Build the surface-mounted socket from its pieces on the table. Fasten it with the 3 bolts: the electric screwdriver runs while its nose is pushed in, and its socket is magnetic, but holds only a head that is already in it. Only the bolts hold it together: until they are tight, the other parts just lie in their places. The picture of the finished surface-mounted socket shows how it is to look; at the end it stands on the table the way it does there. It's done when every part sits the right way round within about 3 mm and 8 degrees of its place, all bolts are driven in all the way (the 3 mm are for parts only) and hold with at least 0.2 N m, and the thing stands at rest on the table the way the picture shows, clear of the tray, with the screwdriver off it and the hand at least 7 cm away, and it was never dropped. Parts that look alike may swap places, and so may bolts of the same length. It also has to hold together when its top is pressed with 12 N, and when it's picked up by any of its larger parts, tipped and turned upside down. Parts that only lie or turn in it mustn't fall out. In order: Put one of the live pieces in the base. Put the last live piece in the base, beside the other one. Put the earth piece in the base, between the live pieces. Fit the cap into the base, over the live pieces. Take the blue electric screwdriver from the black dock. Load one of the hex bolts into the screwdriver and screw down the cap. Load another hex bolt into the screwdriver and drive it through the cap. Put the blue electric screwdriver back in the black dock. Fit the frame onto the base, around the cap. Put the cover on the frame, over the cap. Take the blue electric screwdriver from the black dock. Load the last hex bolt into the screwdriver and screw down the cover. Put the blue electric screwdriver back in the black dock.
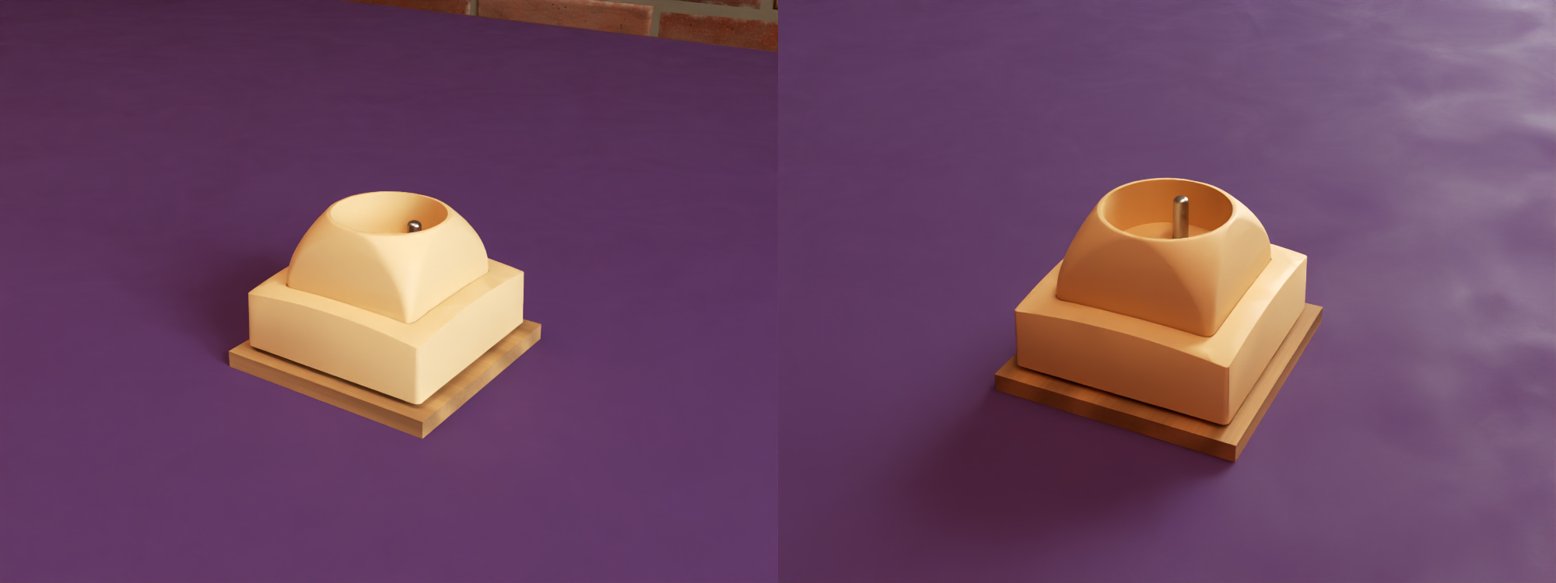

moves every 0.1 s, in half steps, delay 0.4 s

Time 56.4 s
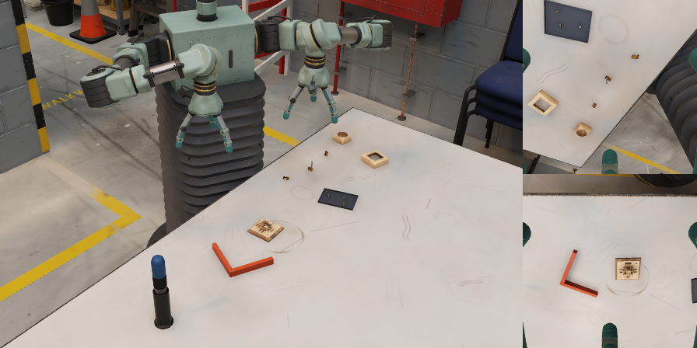C534 R467731636500600500593500538142t500418647i571541647m429541647e399689629 L542728674500600500407500462142t500582647i571459647m429459647e592685720

R499498503 L499498503
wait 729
B500499501
B501493506
B503484514
R493498499 L493496499 B506473522
B508463530
B509454538
B511447544
B513441549
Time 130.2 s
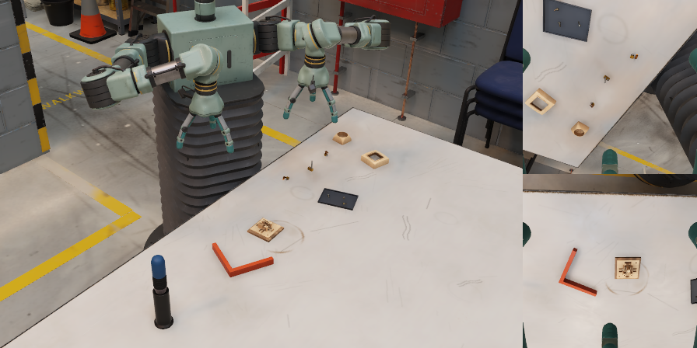C534 R467731634500600500591500540142t500418647i571541647m429541647e399689626 L542728674499600500409499460142t500582647i571459647m429459647e590685721

B514437553
B515435555
B515434555
B515434555
B514436553
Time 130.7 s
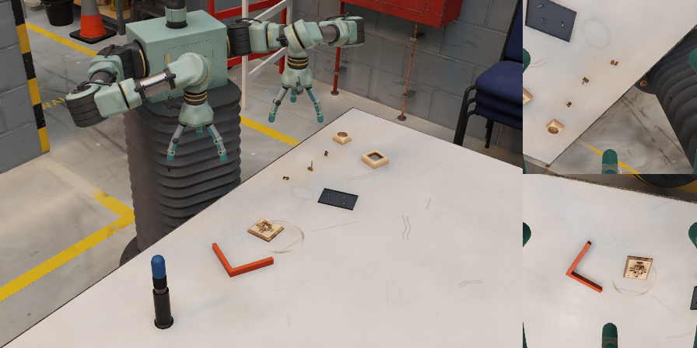C534 R461731620500600500584500554142t500418647i571541647m429541647e396689604 L529727671500600500416500446142t500582647i571459647m429459647e572685725

B513441550
B512447545
B510453539
B508462532
B506471524
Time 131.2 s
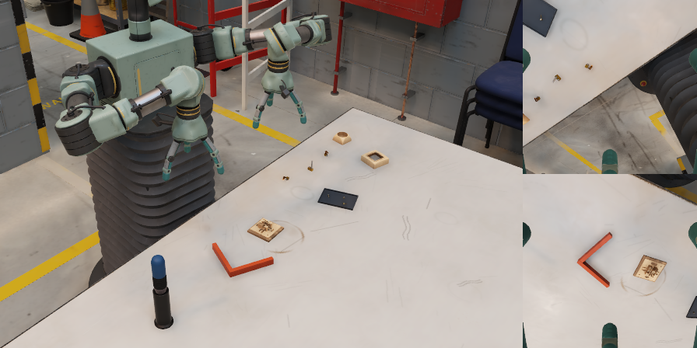C534 R459731601500600500571500570142t500418647i571541647m429541647e399689572 L515727664500600500429500430142t500582647i571459647m429459647e546685727

B504481515
B501492507
hold
hold
hold
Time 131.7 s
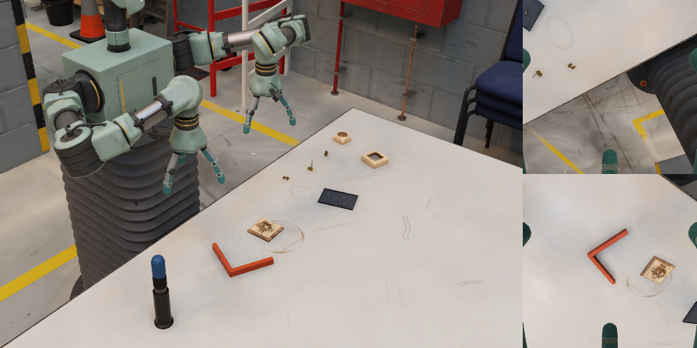C534 R459731589500600500562500578142t500418647i571541647m429541647e404689552 L507727659500600500438500422142t500582647i571459647m429459647e529685725

hold
hold
hold
hold
hold
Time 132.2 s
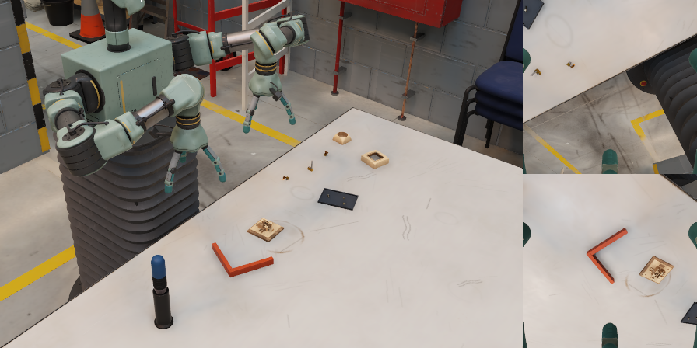C534 R460731590500600500562500579142t500418647i571541647m429541647e404689550 L507728660499600500438500421142t500582647i571459647m429459647e527685725

hold
hold
hold
hold
hold
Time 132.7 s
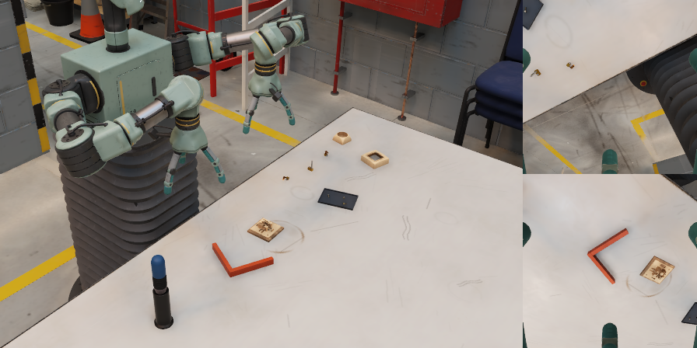C534 R460731590500600500562500579142t500418647i571541647m429541647e404689550 L507728660500600500438500421142t500582647i571459647m429459647e527685725

E493500
E471500
E438500
E405500
E384500
E379500
E393500
E423500
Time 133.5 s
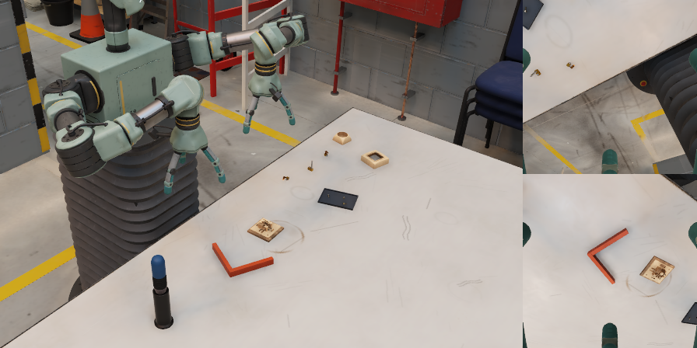C534 R460731590500600500562500579142t500418647i571541647m429541647e404689550 L507728660500600500438500421142t500582647i571459647m429459647e527685725

hold
hold
hold
hold
hold
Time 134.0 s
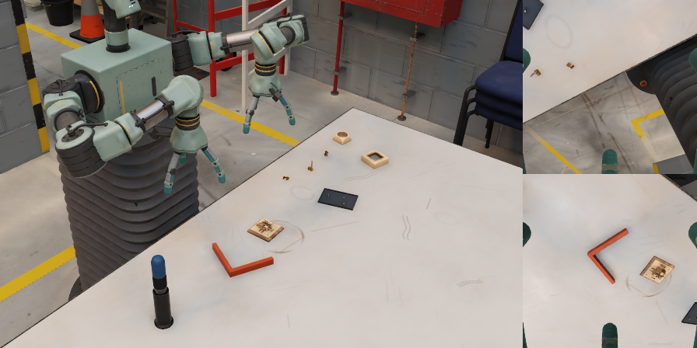C534 R460731590500600500562500579142t500418647i571541647m429541647e404689550 L507728660500600500438500421142t500582647i571459647m429459647e527685725

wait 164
L497500502500496500500
L498504504500486500500
L497510510500470500500
L500518516501450502500
L500526523501432502500
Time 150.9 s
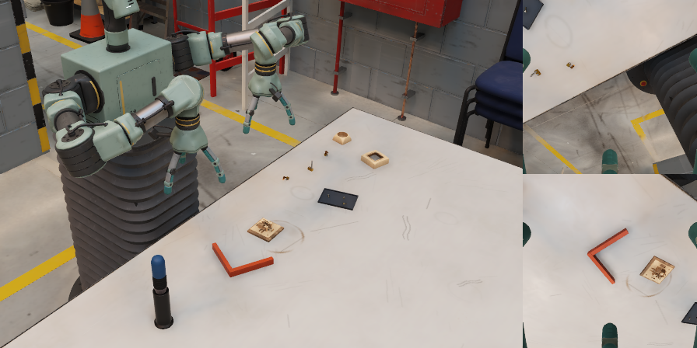C534 R460731590500600500562500579142t500418647i571541647m429541647e404689550 L507728660500600500438500421142t500582647i571459647m429459647e527685725

L501534527502418503500
L499536528504410502500
L499538528504408502500
L498538530504406502500
L501538530504406502500
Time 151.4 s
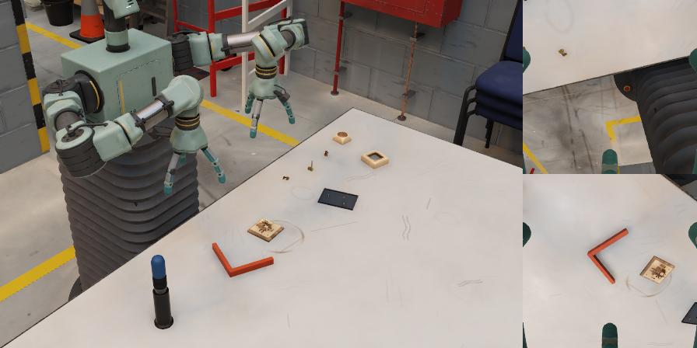C534 R460731590500600500562500579142t500418647i571541647m429541647e404689550 L507732663499600501467500405142t500582647i571459647m429459647e528688727

L501536530506406501500
L501536530506406501500e497550522
L499536528506406501500
L498538530506406501500
L499534528507406499500
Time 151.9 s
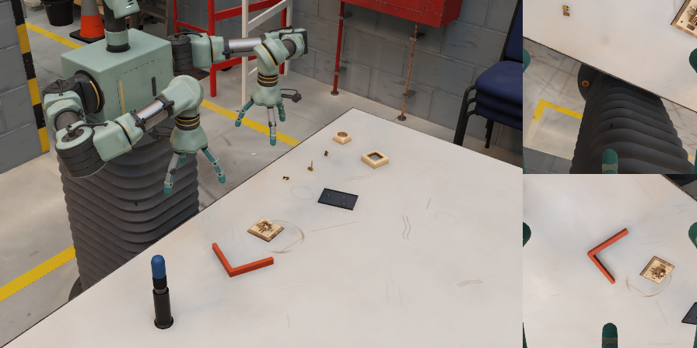C534 R460731590500600500562500579142t500418647i571541647m429541647e404689550 L508740669496600502537503407142t500582647i571459647m429459647e528698733

L501536530507406499500
L502536529507406499500
L501536530507406499500
L499536528510408500500
L498538530510408500500
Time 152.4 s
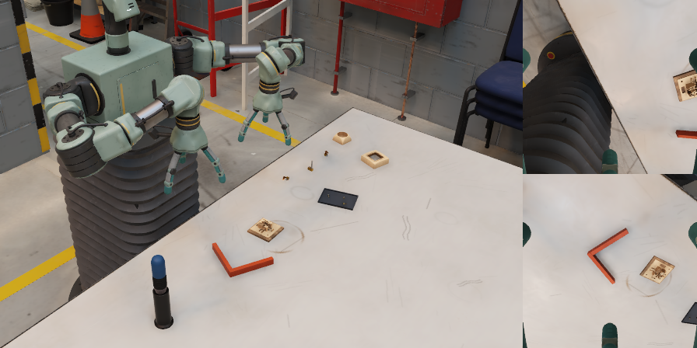C534 R460731590500600500562500579142t500418647i571541647m429541647e404690550 L508749675494600503589507455142t500582647i571459647m429459647e527708739

L499538528510408500500
L499538528509406498500e482532529
L499538528509406498500
L499538528510406497500
L499540528512408499500
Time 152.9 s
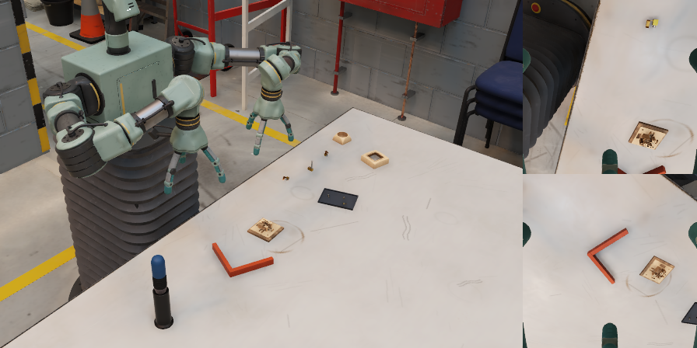C534 R460731590500600500562500579142t500418647i571541647m429541647e404690550 L508758682492600504597507525142t500582647i571459647m429459647e525717745

L499538528512408499500e481522528
L499536528512408499500
L501538530510412497500
L500546533510422497500
L500556533509438498500
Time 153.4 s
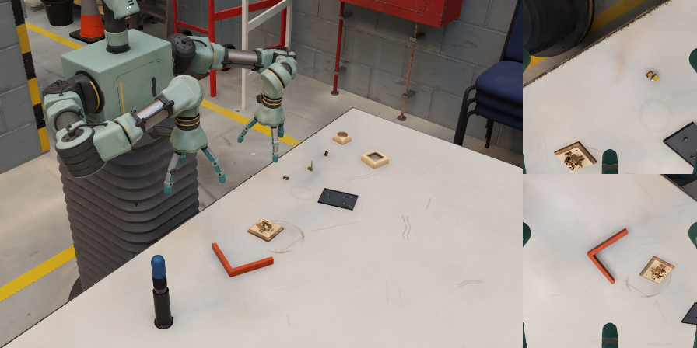C534 R460731590500600500562500579142t500418647i571541647m429541647e404689550 L509767688489599505556502583142t500582647i571459647m429459647e520724752

L499564531506458498500
L499566524504478499500
L498556517502490499500
L498540507
L497524502
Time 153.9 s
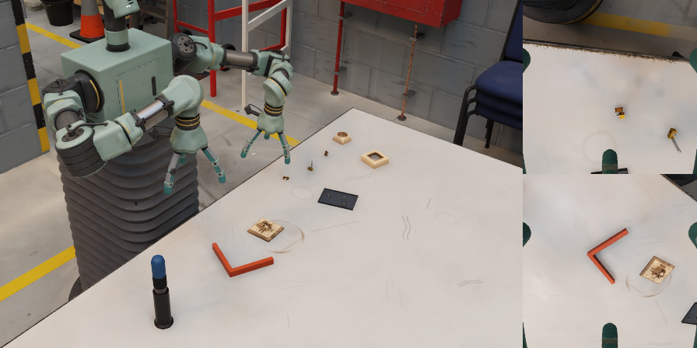C534 R460731590500600500562500579142t500418647i571541647m429541647e404689550 L509778695487599506500494600142t500582647i571459647m429459647e515730760

hold
hold
hold
hold
hold
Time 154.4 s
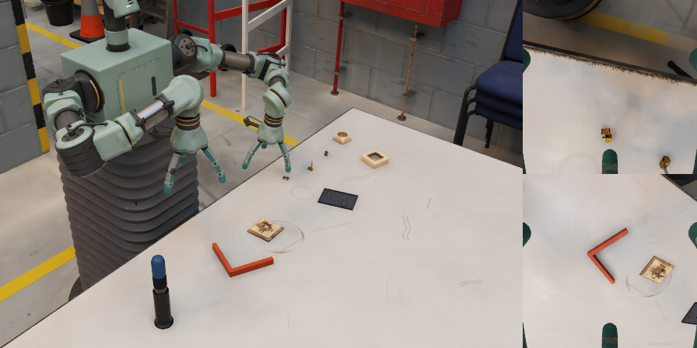C534 R460731590500600500562500579142t500418647i571541647m429541647e404689550 L509788698487599506493493599142t500582647i571459647m429459647e511735764

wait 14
L499502498500498500500
L499504498500496500500
L498508497
L498508497
L499510498
L497510500
L497512500
L497510500
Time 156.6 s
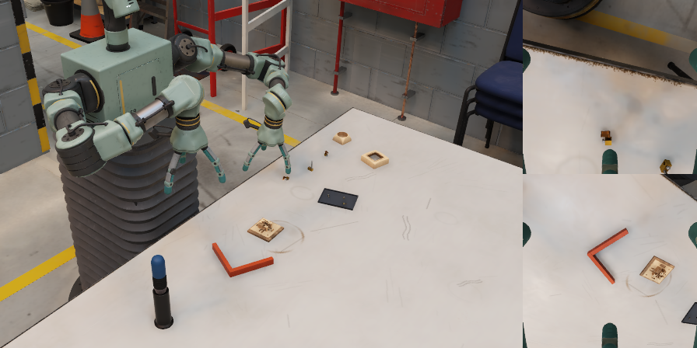C534 R460731590500600500562500579142t500418647i571541647m429541647e404689550 L509790697487599506491493599142t500582647i571459647m429459647e510736764

L497508500
L497506500
L497508500
L498506501
L497496500
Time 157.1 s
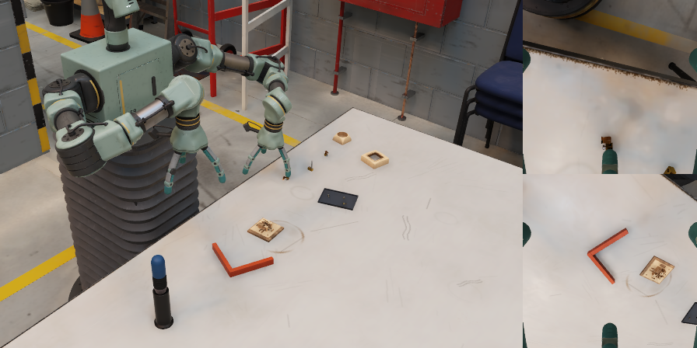C534 R460731590500600500562500579142t500418647i571541647m429541647e404689550 L509793697487599506491493599142t500582647i571459647m429459647e510737764

hold
hold
hold
hold
hold
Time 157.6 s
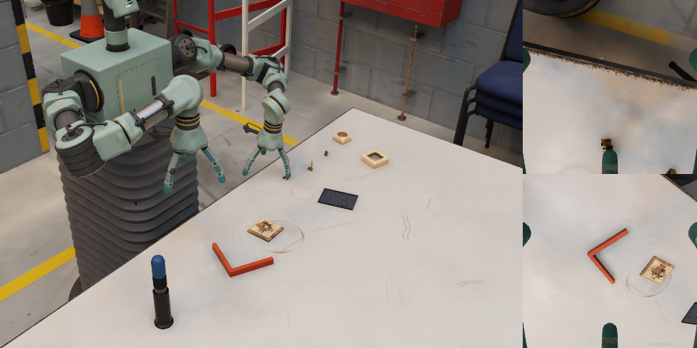C534 R460731590500600500562500579142t500418647i571541647m429541647e404689550 L509793697488599506491493599142t500582647i571459647m429459646e509738764

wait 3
Lm501500501
L498498501
L498500501
L498502501
L498504504
L499504506m501501500
L499502508
L501502512
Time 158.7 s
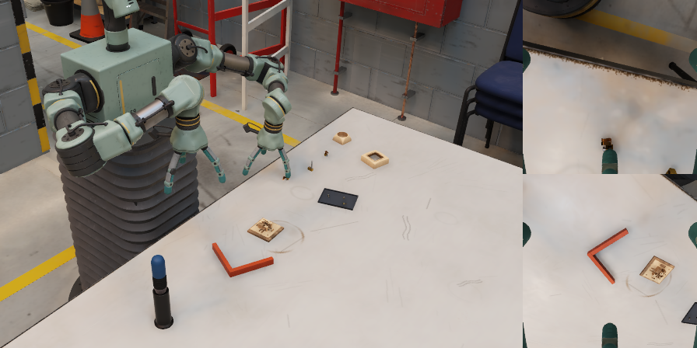C534 R460731590500600500562500579142t500418647i571541647m429541647e404689550 L509793697487599506491493599142t500582647i571459647m429459647e510737764

L503502513
L503502513
L501502512
L501500512m501502500
L501500512
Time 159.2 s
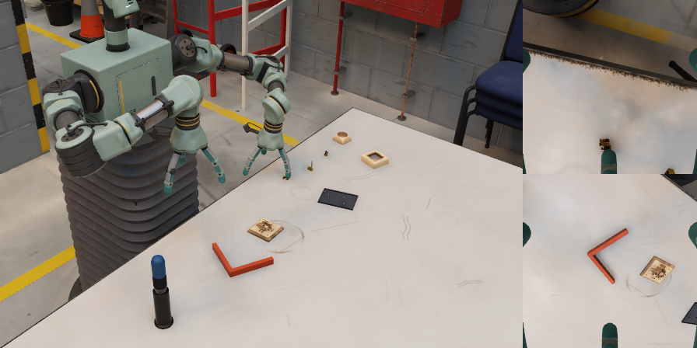C534 R460731590500600500562500579142t500418647i571541647m429541647e404689550 L510794698488599505491494599142t500582647i571459647m429458646e509737765

L503498510
L503494510m500499500
L503486510m499499500
L500472510
L501458507
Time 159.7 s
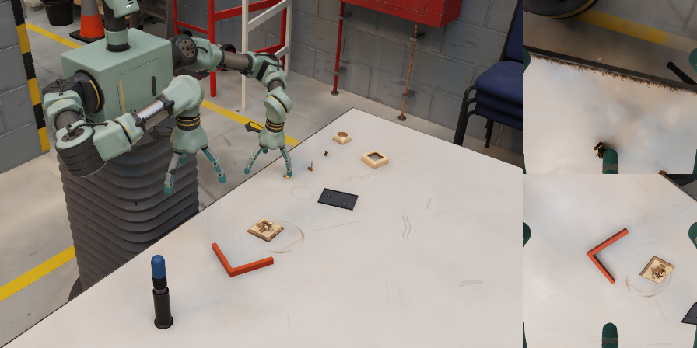C534 R460731590500600500562500579142t500418647i571541647m429541647e404689550 L511794701487599506491493599142t500582647i571459647m430460647e508736767

L498450504
L498454501
L497468500
hold
hold
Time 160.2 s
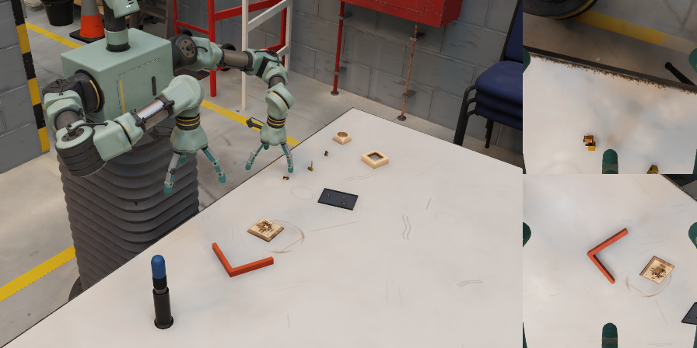C534 R460731590500600500562500579142t500418647i571541647m429541647e404689550 L512791703487599506491493599142t500582647i571459647m429459646e508733769

hold
hold
hold
hold
hold
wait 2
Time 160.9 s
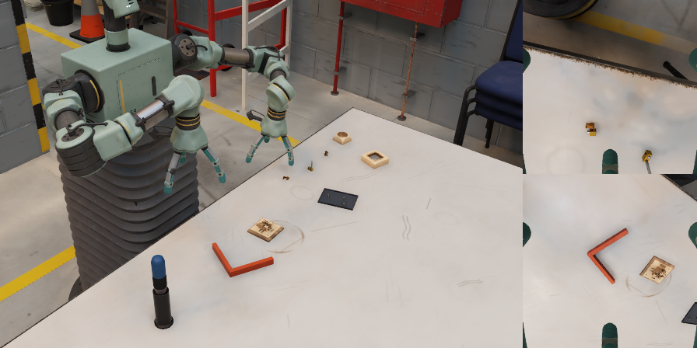C534 R460731590500600500562500579142t500418647i571541647m429541647e404689550 L512785703487599506491493599142t500582647i571459647m429459646e509730769

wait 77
L497498500
L496500495
L493504491
L489510483500502500500
L487514477
L487514477500504500500
L490510480
hold
hold
L497498500
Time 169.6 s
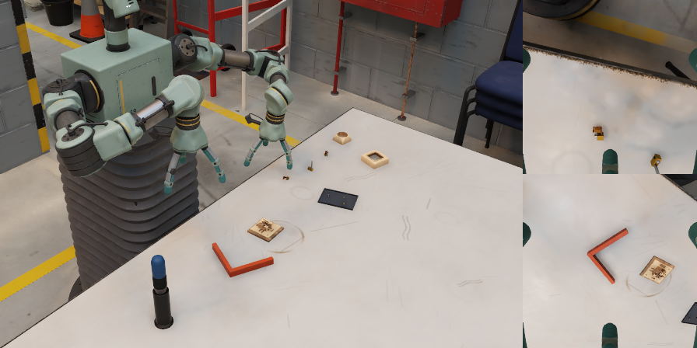C534 R460731590500600500562500579142t500418647i571541647m429541647e404689550 L510787700487599506492493599142t500582647i571459647m429459646e510733767

hold
hold
hold
hold
hold
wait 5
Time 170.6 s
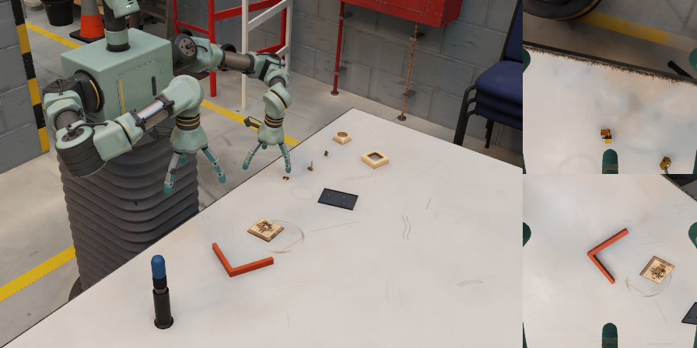C534 R460731590500600500562500579142t500418647i571541647m429541647e404689550 L510788698487599506493493600142t500582647i571459647m429459646e511735764

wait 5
L497498500
L498500497500498497500
L496504495500496497500
L495506494
L496508495500498500500
L498510497
L499512498
L497512500
L497510500
L497508500
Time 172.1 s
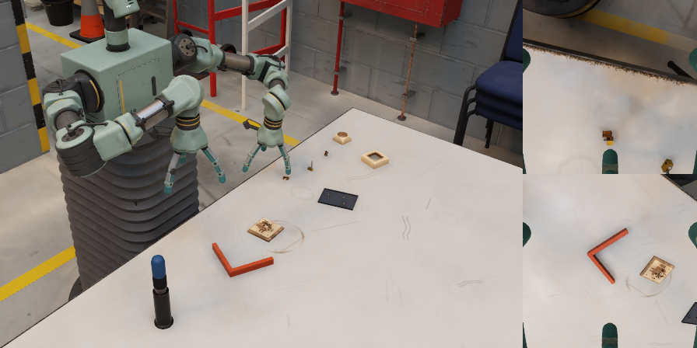C534 R460731590500600500562500579142t500418647i571541647m429541647e404689550 L509790697488599506491493599142t500582647i571459647m429459646e511736763

L497508500
L497506500
L497504500
L497496500
hold
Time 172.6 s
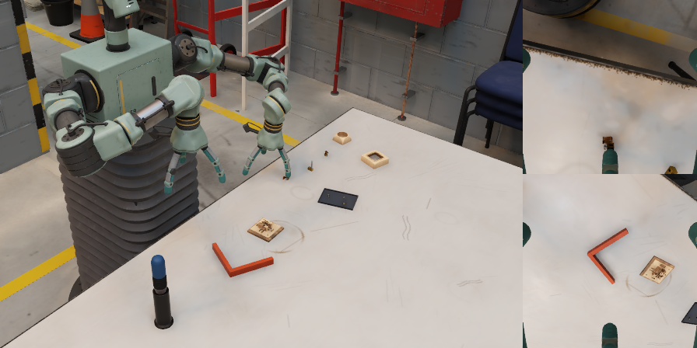C534 R460731590500600500562500579142t500418647i571541647m429541647e404689550 L509793697488599506491493599142t500582647i571459647m429459646e510737763

L498496501m500499500
hold
hold
Lm501500500
hold
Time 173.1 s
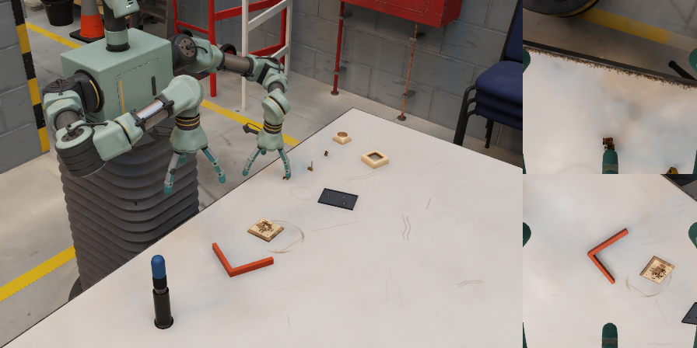C534 R460731590500600500562500579142t500418647i571541647m429541647e404689550 L509793697488599506491493599142t500582647i571459647m429459646e510738763

hold
Lm500500501
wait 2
L498500501
L497502502
L498504504
L499504506m501500500
L502504509
L501504512m501501500
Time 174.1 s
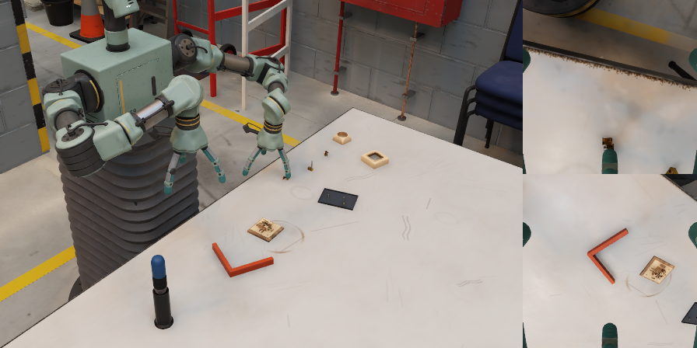C534 R460731590500600500562500579142t500418647i571541647m429541647e404689550 L509793697488599506491493599142t500582647i571459647m429459647e510738763

L501502512
L503502513m500503500
L503502513m499504500
L503502513m500505500
L501502512
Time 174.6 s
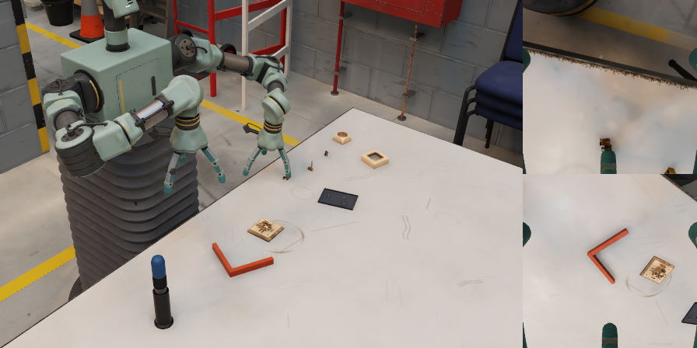C534 R460731590500600500562500579142t500418647i571541647m429541647e404689550 L510794698489599505491494599142t500582647i571459647m430457647e509737765

L501498512m501502501
L501494512m500499501
L501490512
L503478510m500498500
L502464509
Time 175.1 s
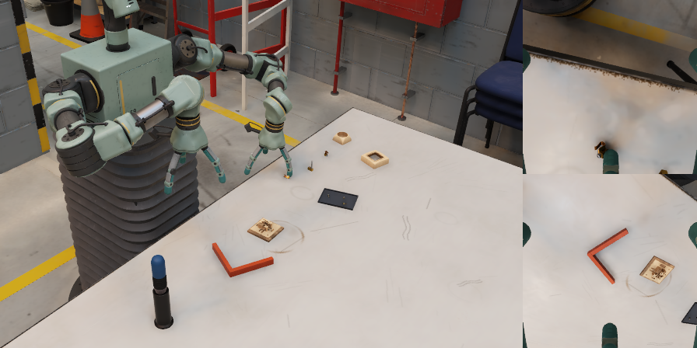C534 R460731590500600500562500579142t500418647i571541647m429541647e404689550 L511795700488599506491493599142t500582647i571459647m429461646e508736767

L501452504
L500448503
L498462501
hold
L497492500
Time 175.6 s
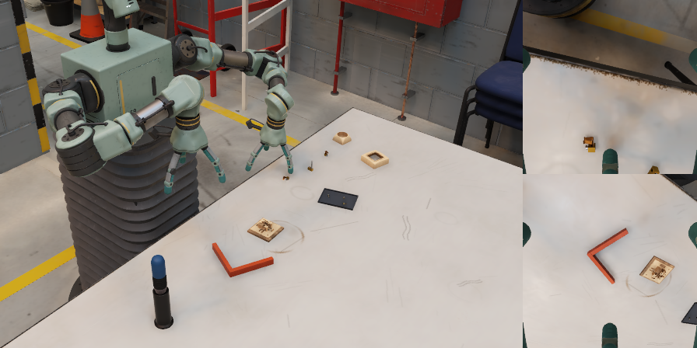C534 R460731590500600500562500579142t500418647i571541647m429541647e404689550 L512792703488599506491493599142t500582647i571459647m429459647e508733769

L497496500
hold
hold
hold
hold
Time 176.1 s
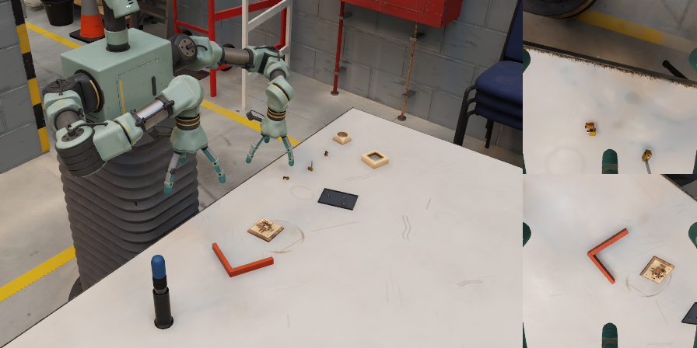C534 R460731590500600500562500579142t500418647i571541647m429541647e404689550 L512785703488599506491493599142t500582647i571459647m429459647e509730769

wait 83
L496498498
L494500492
L490506485500502500500
L487510477
L485514474500504500500
L486512476
L488508481
hold
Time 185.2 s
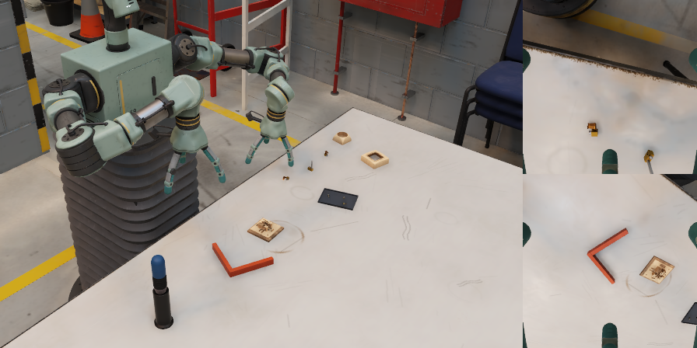C534 R460731590500600500562500579142t500418647i571541647m429541647e404689550 L511786702488599506491493599142t500582647i571459647m429459647e510731768

hold
hold
hold
hold
hold
